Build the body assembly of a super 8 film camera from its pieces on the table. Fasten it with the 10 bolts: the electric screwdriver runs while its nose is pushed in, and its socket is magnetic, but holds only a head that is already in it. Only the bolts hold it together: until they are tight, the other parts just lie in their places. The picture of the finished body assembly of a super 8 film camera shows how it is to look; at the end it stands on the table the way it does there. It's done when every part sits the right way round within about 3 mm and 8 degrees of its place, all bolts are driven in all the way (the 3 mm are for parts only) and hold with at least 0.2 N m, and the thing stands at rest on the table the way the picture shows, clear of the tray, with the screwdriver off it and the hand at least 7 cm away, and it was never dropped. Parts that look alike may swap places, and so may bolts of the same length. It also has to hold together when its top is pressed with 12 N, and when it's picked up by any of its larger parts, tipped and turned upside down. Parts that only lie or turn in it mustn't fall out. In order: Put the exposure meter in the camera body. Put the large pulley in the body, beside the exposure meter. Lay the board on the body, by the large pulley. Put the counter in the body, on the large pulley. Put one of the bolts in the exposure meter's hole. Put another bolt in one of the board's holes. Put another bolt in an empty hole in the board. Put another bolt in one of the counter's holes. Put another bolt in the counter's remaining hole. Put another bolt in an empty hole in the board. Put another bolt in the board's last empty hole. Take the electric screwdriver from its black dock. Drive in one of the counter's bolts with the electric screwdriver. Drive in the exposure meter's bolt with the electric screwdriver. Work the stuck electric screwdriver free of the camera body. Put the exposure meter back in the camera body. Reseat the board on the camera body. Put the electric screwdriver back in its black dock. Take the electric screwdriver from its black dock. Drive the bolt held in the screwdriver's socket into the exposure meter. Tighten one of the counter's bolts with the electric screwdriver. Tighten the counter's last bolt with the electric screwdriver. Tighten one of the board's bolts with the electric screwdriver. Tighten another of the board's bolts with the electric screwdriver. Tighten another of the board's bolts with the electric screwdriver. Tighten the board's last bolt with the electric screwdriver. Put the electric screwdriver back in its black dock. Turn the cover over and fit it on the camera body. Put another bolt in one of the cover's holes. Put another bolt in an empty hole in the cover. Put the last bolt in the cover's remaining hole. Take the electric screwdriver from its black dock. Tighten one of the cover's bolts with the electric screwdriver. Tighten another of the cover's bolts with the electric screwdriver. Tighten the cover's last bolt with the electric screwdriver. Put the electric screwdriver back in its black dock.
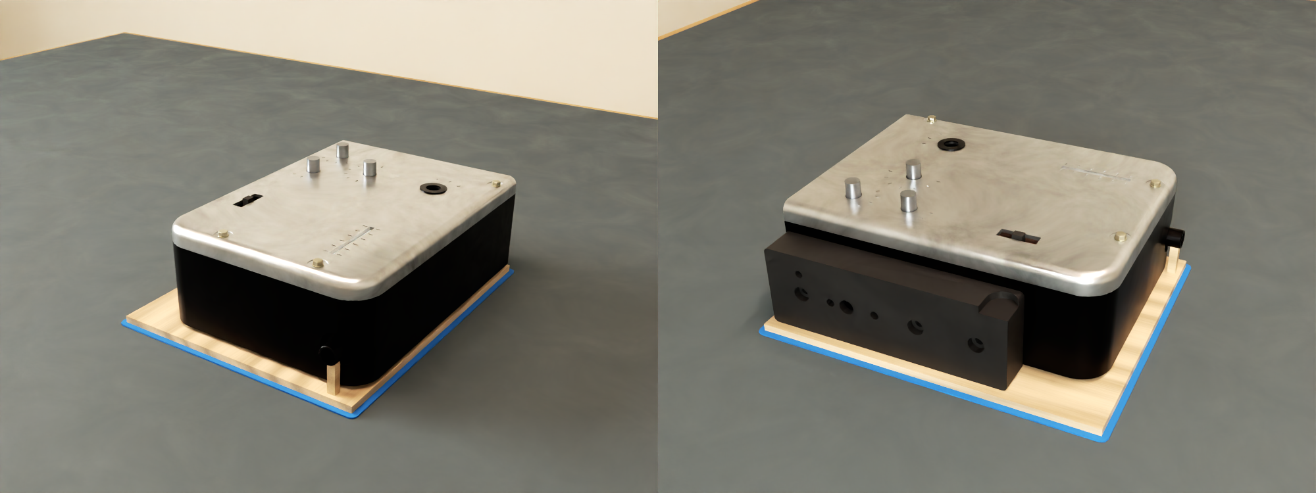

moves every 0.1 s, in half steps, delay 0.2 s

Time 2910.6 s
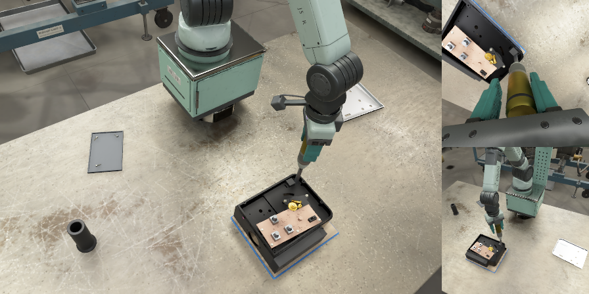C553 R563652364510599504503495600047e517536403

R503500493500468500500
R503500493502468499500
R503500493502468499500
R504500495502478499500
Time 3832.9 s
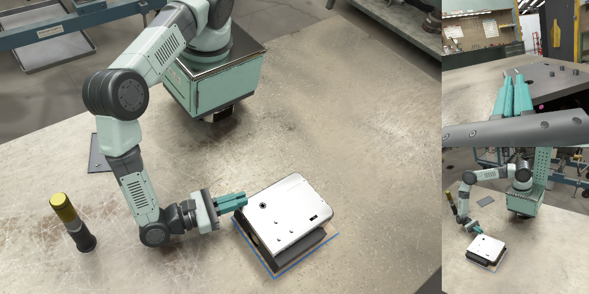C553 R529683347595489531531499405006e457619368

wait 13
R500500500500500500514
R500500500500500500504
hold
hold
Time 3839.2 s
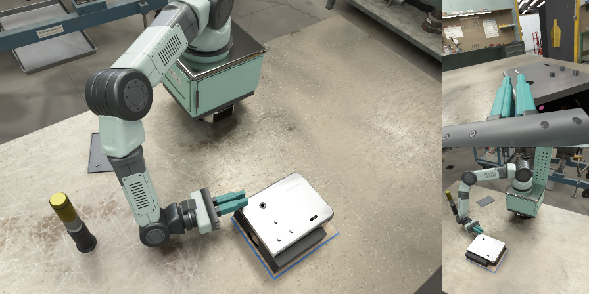C553 R529682347595489531531499405010e458619367

R482488502506504510500
R467502504512510519500
R445512506519516531500
R431516510524520539500
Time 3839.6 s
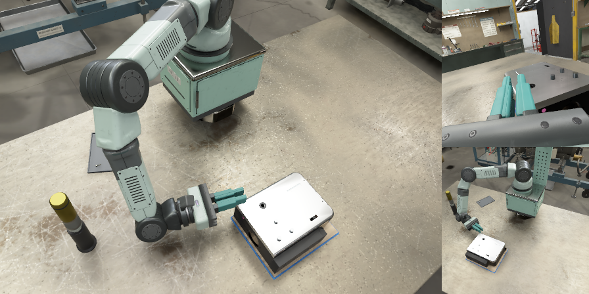C553 R527680347596493528528504404010e457614368

R420518512531526542500
R415520515535530544500
R415518518536534543500
R414518520537536541500
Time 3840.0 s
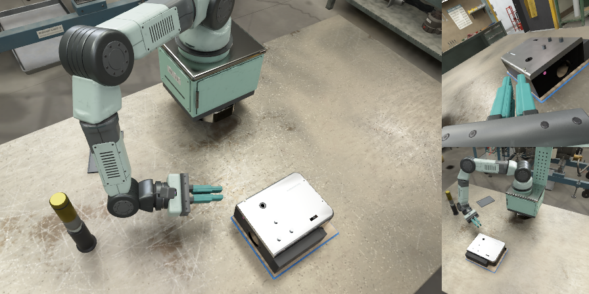C553 R511683350598517512507529404010e451600372

R413518523539540540500
R419516525539540537500
R417516526539544537500
R416516528541546536500
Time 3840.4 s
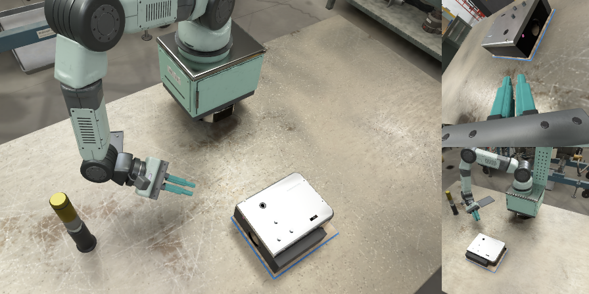C553 R493687354589544494470551419010e448584379

R417514530540550534500
R420512531538552531500
R421512535537552529500
R422512537537554529500
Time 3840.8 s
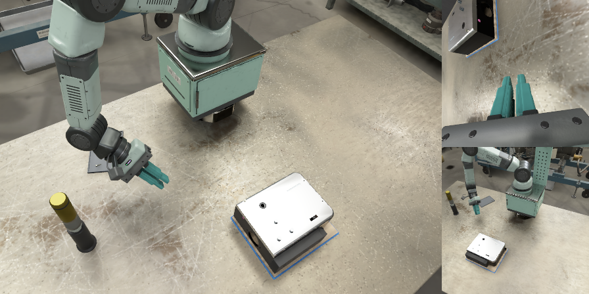C553 R475690361570569482432557455010e450572383

R424510537537556529500
R428508540536558527500
R428508543535560526500
R427508545535564526500
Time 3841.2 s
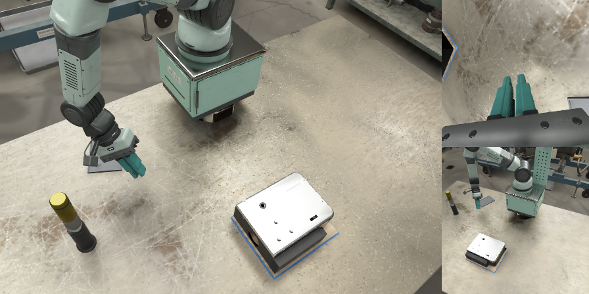C553 R458692369545587479412547503010e454564386

R429506544533564527500
R430506546531564528500
R438504541527558525500
R446504538524552523500
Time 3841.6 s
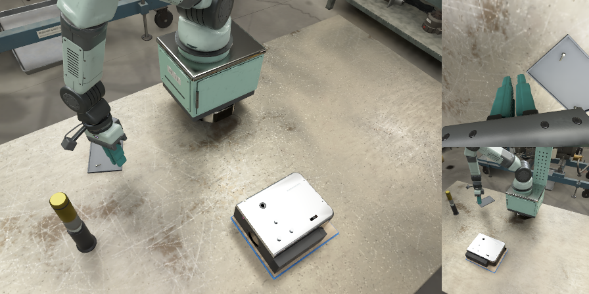C553 R443693378519597487419523554010e460560385

R463504528518536517500
R478504518511522510500
R489506509506512506500
R495508503
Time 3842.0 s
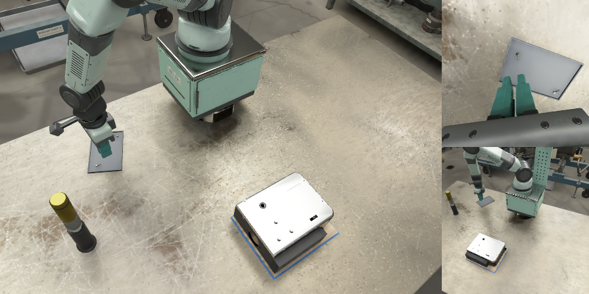C553 R433694385502600498440502580010e466561381

R500506500500500500500
R502504499
hold
hold
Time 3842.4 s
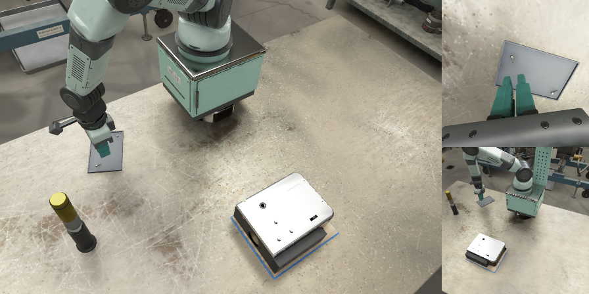C553 R432695386500600500443500582010e466563379

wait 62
R498500501
R496502498
R492506495
R484512489
R477518486500498500500
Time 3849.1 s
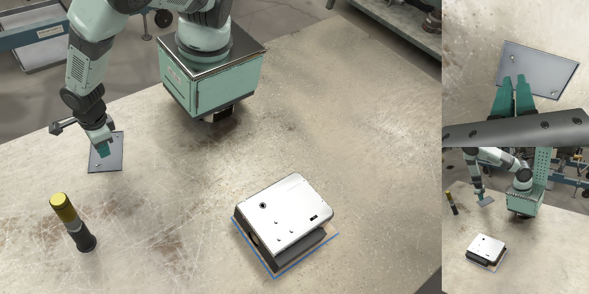C553 R431696386500600500443500582010e466564379

R480528487
R486532490
R492532495
R497528499
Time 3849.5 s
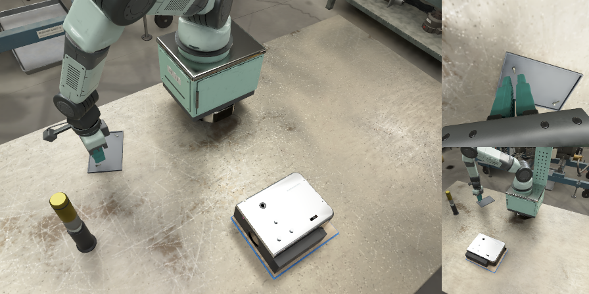C553 R428700383500600500442500581010e464568377

R500522500
R500514500
hold
hold
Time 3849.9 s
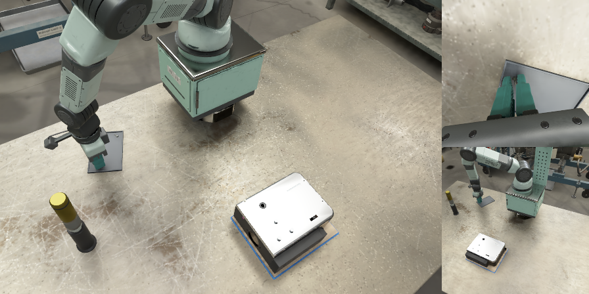C553 R427706383500600500442500581010e461573376

hold
R500500500500500500490
hold
hold
hold
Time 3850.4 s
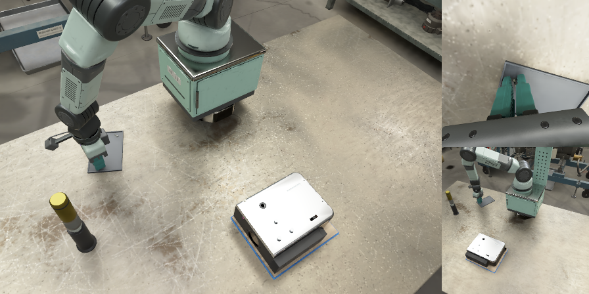C553 R427706383500600500442500581006e460574376

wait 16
R500496500
R504494502
R510496508
R515500512
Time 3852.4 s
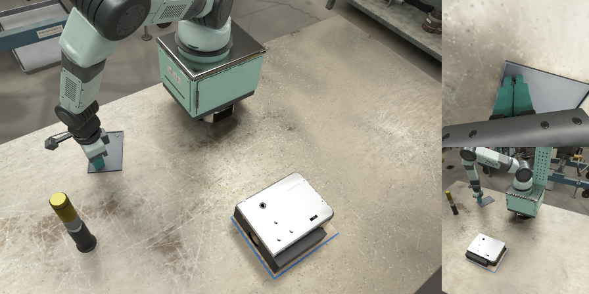C553 R427706383500600500442500581006e460574376

R516500514500498500500
R511502510
R506504506
R502504503500500500515
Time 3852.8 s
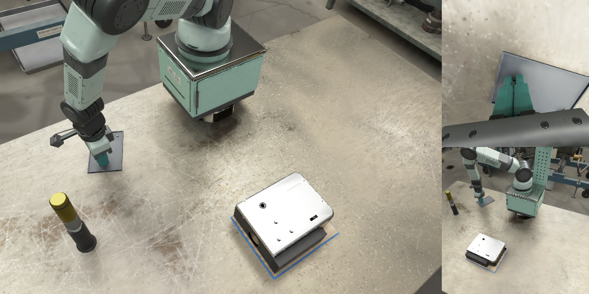C553 R430706385500600500441500581006e460572377

R501502502500500500504
hold
hold
hold
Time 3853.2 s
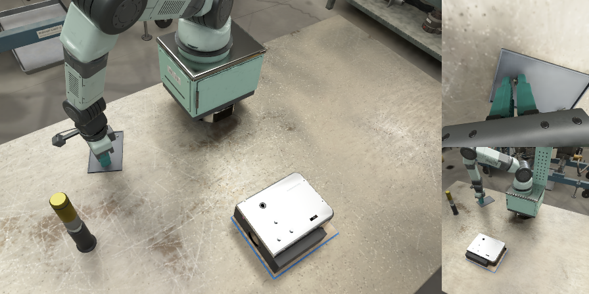C553 R430706386500600500441500581019e459572377

hold
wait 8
R496500498
R491498494
R486498490500502500500
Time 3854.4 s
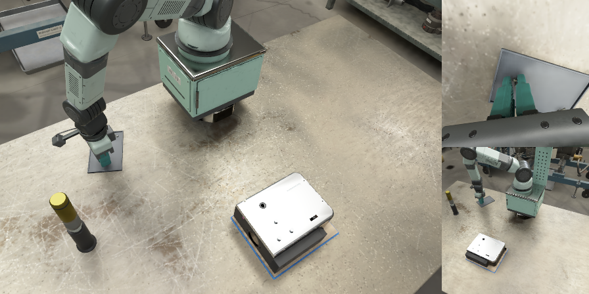C553 R430706386500600500441500581010e459572377

R484500489
R488502491
R490502492
hold
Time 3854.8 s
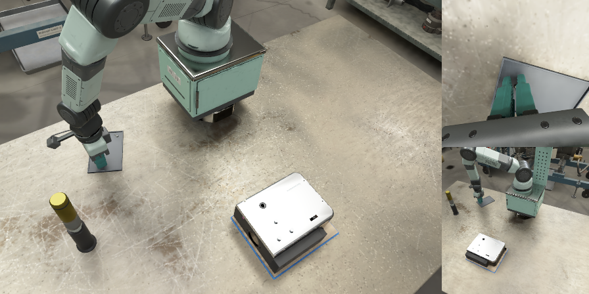C553 R427706384500600500442500581010e460573376

R499500498500500500490
R500500500
hold
hold
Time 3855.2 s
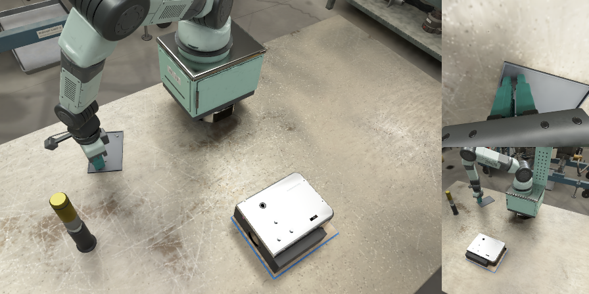C553 R426706383500600500442500581009e460574376

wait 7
Re507504496
hold
hold
hold
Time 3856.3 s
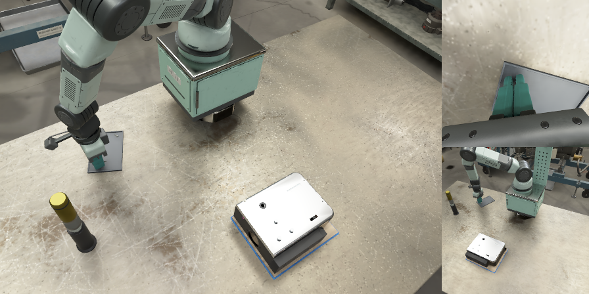C553 R426706383500600500442500581006e460574375

hold
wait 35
R500494500
R500488500
R502478499500498500500
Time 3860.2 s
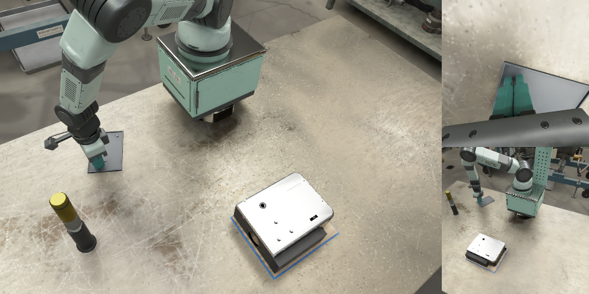C553 R426706383500600500442500581006e461574375

R505474497501494502500
R514476492504480502500
R524476485508464505500
R536470475511446507500
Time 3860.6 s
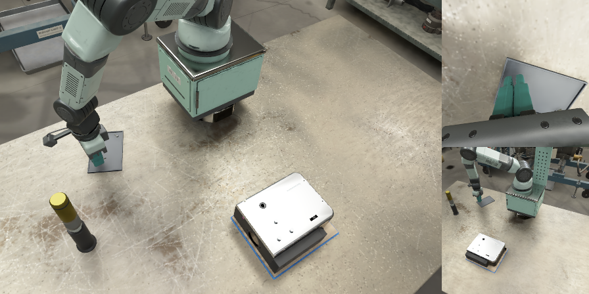C553 R427702383499600500439499579006e463571376

R548466470514432508500
R551466468516426507500
R551466468518424506500
R555466468520422506500
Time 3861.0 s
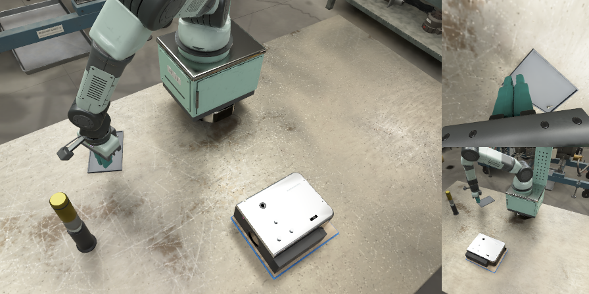C553 R435695377493599507412490546006e477566373

R555468468522424505500
R556472470522424505500
R558472469521424503500
R559472470524426504500
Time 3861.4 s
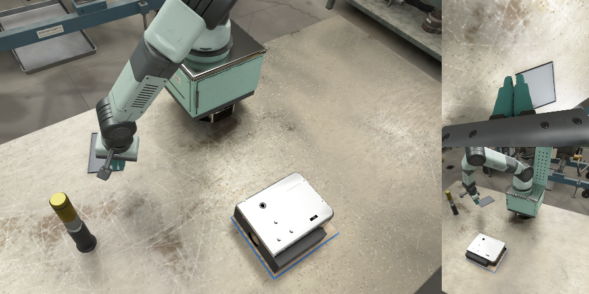C553 R447688370482597515402484488006e499563372

R560472472525426503500
R561474474526426505500
R560476475528428504500
R564476474531428504500
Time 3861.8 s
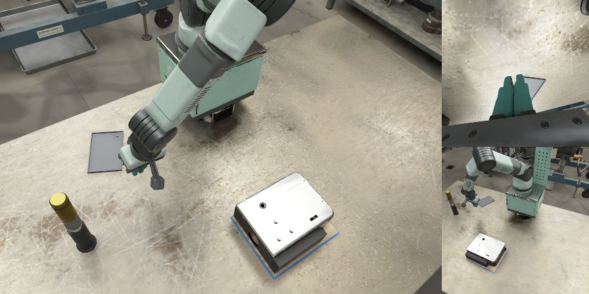C553 R460682364470593518425488435006e520563376

R564478474531430504500
R565480476531430504500
R563482477534432505500
R566482478535432507500
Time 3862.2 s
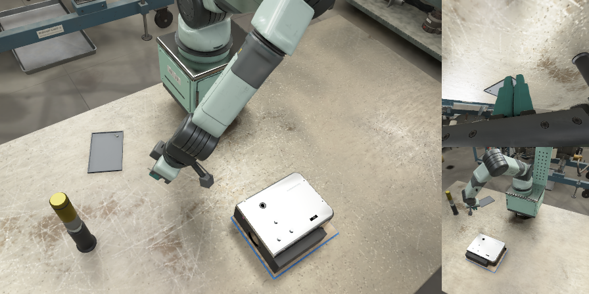C553 R475676358455587518476508403006e541564384

R567484479536432506500
R570486480538432507500
R568488481539434509500
R568490481539436509500e532506525
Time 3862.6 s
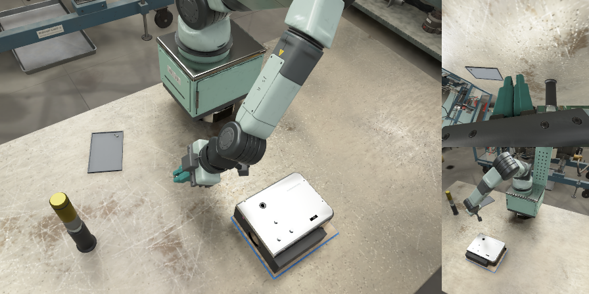C553 R490672353442580514525534410006e552565392

R569490483541438510500
R568490484541440512500
R570492485542440514500
R571494486544440515500
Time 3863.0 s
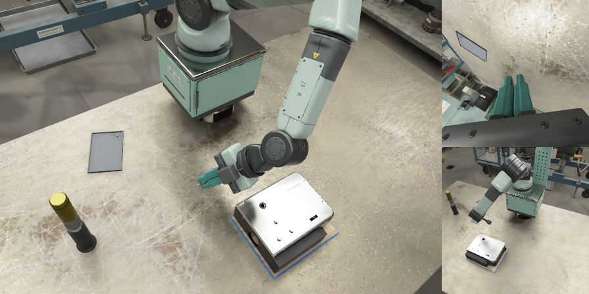C553 R503670350432573508554557439006e557566396

R569496490544444515500
R572498491546444516500
R572498491545444519500
R570500492544446522500
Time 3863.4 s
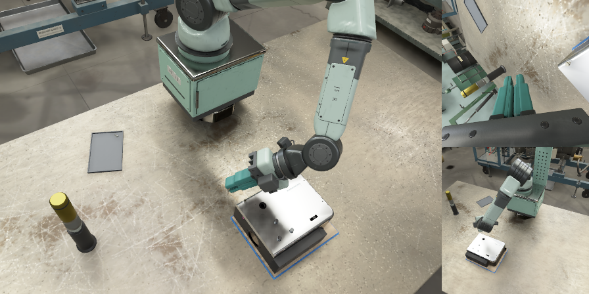C553 R519669347423563498563577489006e563569400

R573502492545448524500
R574504494546450525500
R573504497546452525500
R573504500546454528500
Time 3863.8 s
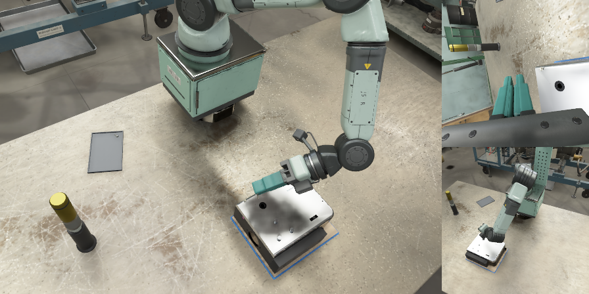C553 R535669345416553485544581539006e568575404

R575506500547454530500
R574508501546456533500
R573510504544458534500
R571510505544460536500
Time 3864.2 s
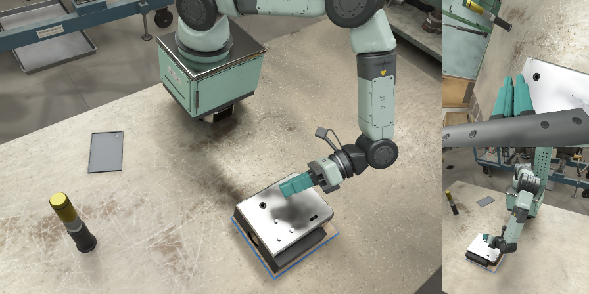C553 R551670345414542472508567574006e573582406

R571510505545460538500
R570512506543462539500
R569514509541466540500
R562514509537472536500
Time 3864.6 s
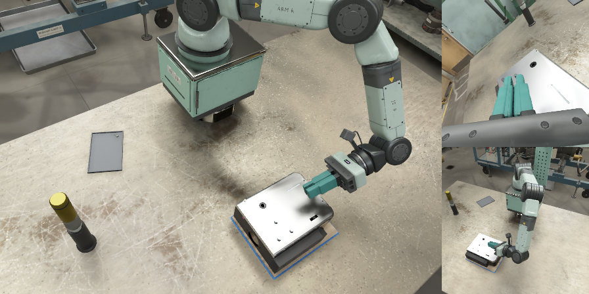C553 R566673347414529458469536588006e579592409

R549514507528478530500
R531514504517486520500
R517516504509492511500
R506520501
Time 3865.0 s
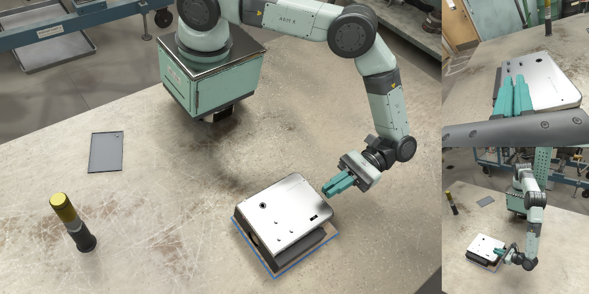C553 R579676348417520448447504585006e582604412

R502522499
R499516498
R499510498
R500506500
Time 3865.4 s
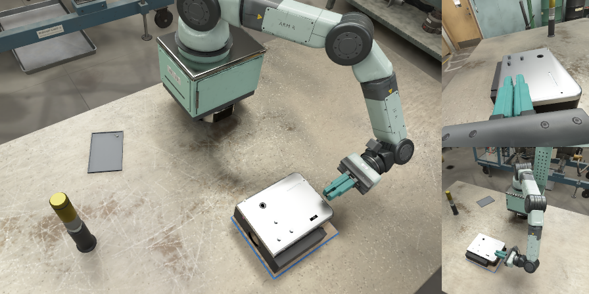C553 R580680349418519447446500584006e583610413

hold
hold
hold
hold
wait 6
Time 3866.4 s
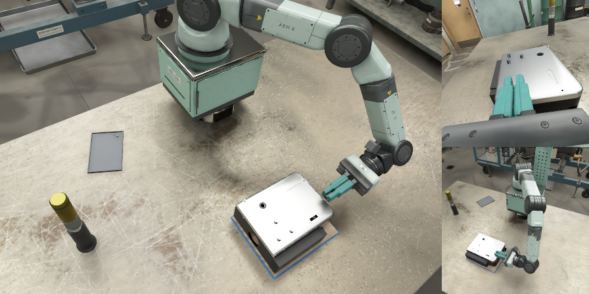C553 R580681349418519447446500584006e583610413

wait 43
R498502501
R497504502
R498504501
R500504500
R500504500
hold
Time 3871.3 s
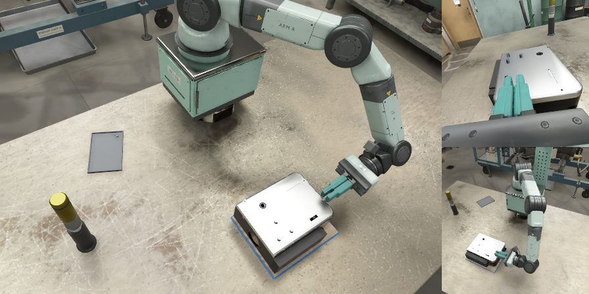C553 R580681349418519447446500584006e583611413

hold
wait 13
R500500500499500503500
R500500500500500504500
R500502500
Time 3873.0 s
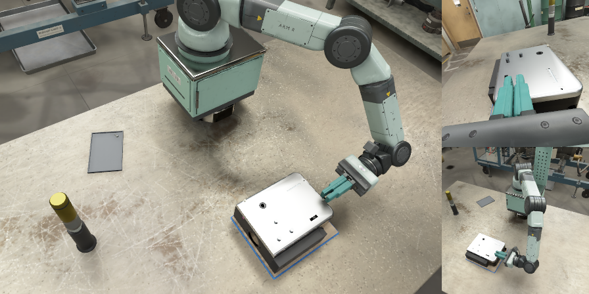C553 R579682349418519447446500584006e583611413

R500504500
R500504500
R500504500
R500504500
